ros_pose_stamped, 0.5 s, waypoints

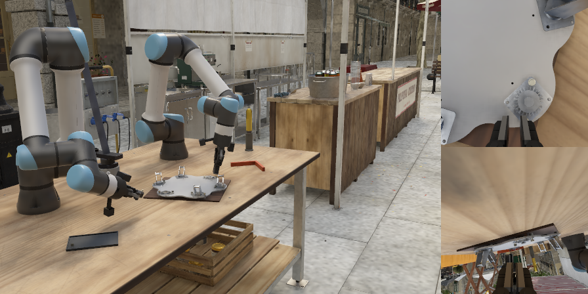R 428 -297 77, -1 90 -45, -98 9 19, 3. L 488 140 67, -18 -13 -98, -60 80 1, 12. Camera 1423 -1412 576, -49 84 -23, 86 50 -2
right_pose: {position: {x: 0.4280, y: -0.2969, z: 0.0766}, orientation: {x: -0.535, y: 0.661, z: 0.412, w: 0.328}}
right_gripper: {position: 0.0027}
left_pose: {position: {x: 0.4883, y: 0.1398, z: 0.0668}, orientation: {x: 0.313, y: -0.944, z: 0.032, w: 0.104}}
left_gripper: {position: 0.0120}

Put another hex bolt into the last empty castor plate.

right_pose: {position: {x: 0.4282, y: -0.2702, z: 0.0777}, orientation: {x: -0.573, y: 0.576, z: 0.414, w: 0.411}}
right_gripper: {position: 0.0000}
left_pose: {position: {x: 0.4738, y: 0.0363, z: 0.0924}, orientation: {x: 0.400, y: -0.910, z: 0.042, w: 0.097}}
